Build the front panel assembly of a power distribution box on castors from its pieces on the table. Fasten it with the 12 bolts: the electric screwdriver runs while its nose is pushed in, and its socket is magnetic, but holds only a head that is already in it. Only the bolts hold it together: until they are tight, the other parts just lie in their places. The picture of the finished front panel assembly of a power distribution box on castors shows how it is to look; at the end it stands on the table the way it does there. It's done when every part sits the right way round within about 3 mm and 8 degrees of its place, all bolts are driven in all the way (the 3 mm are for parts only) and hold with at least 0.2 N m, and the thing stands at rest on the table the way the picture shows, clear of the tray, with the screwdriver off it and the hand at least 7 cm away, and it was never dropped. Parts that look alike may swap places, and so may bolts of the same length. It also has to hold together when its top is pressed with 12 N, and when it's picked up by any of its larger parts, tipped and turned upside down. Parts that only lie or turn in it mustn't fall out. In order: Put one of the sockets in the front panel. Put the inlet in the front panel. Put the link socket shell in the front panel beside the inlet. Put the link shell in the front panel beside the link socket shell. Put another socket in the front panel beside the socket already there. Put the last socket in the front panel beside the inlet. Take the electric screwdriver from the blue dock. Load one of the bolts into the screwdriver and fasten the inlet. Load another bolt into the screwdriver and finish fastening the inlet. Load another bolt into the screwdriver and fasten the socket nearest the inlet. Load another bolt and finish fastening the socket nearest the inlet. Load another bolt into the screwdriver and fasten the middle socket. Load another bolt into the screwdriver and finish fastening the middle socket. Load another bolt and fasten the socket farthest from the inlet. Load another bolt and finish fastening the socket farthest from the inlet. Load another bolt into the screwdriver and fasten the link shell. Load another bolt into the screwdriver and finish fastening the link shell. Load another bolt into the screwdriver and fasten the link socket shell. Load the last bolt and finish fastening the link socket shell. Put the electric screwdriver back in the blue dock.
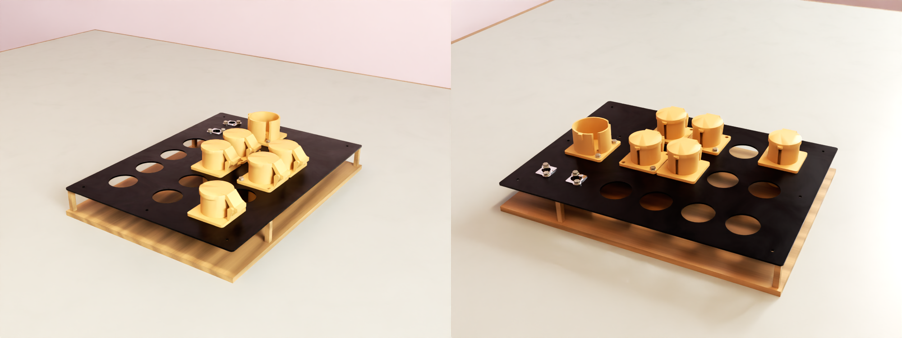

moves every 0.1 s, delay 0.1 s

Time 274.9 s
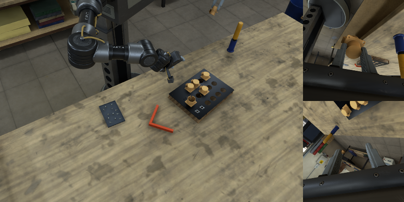C553 R539696459550560562426567494056e443636407 L615717612461580454577501436032e588639668

R519497533515499487500 L479486445488498510500
R519497533515499486500 L479486445489498510500e505502494
R518497533516498486500e513532505 L479486446489498510500
R518497532516498487500 L479486446488498509500
R519497533515498487500 L478486446488498510500
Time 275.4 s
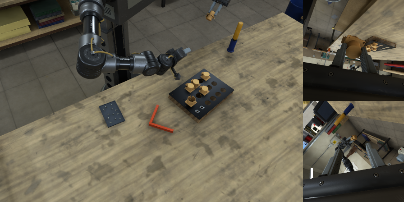C553 R549695475558530576443581511056e447651408 L604711586451563440578502438032e591641665

R519497533515499487500 L478487446488498510500
R519497532513499489500 L479487447488499510500
R518498529510500492500 L479487446488499510500
R517498527507500494500 L480487446488498509500
R516499526 L479487447489498509500
